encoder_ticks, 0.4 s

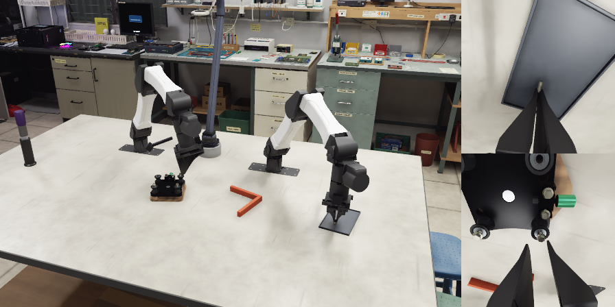R joints 53 29 77 66 80 -67, 319 23 75, -7 20 -98, -86 -50 -5, 24. L joints -40 38 77 60 84 -38, 375 579 19, 15 -1 -99, -3 100 -1, 4. Camera 1578 656 777, -86 -30 -41, -33 94 -1
2648,2378,2930,2804,2957,1283,24,1590,2475,2922,2725,3005,1612,4

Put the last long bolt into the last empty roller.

2648,2378,2930,2804,2957,1283,24,1587,2488,2909,2732,3003,1608,19
